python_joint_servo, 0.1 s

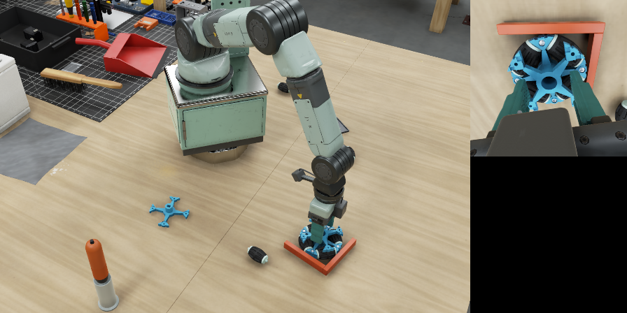R joints -16 56 8 98 -15 27 -8, 465 156 60, 0 0 -100, 67 -74 0, 54. Camera 1254 -290 1082, -72 20 -66, 27 96 0
arm.servo_j([-0.274, 0.972, 0.144, 1.714, -0.262, 0.469, -0.142])
arm.gripper.move(0.054)

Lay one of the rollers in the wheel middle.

arm.servo_j([-0.221, 0.903, 0.151, 1.822, -0.267, 0.321, -0.157])
arm.gripper.move(0.014)
